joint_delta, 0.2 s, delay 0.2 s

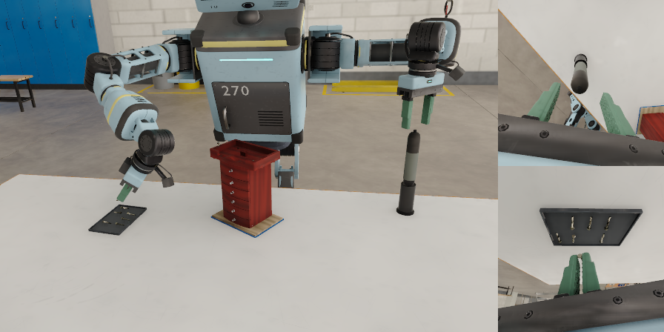R joints 116 28 -119 88 -104 96 144, 521 -293 73, -4 -61 -79, 99 11 -13, 6. L joints 118 89 -79 113 -85 102 -116, 380 487 263, 0 0 -100, 64 -77 0, 62. Torso joints 420. Base. Camera 1449 275 575, -90 -20 -38, -20 98 -4

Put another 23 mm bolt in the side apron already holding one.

R527507609524665522339494 B500500500
